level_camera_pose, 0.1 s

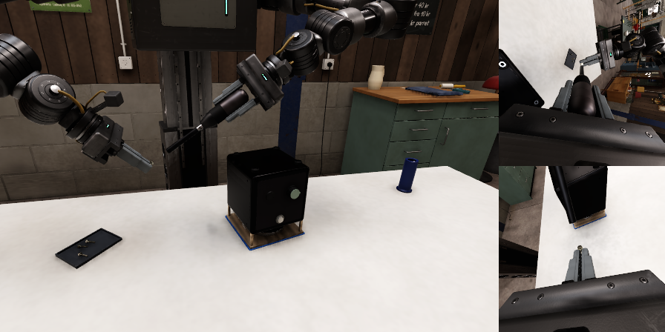R -222 250 569, 66 71 26, 31 7 -95, 3. L -51 136 622, -79 56 -25, -61 -74 28, 35. Base. Camera 447, 1 40 92, 100 -2 0
R445563392566571526531507405003 L487534406421556475439426528035 B500500500

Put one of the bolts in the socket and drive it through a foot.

R445563392566570527533505406000 L487534406421556475439426528000
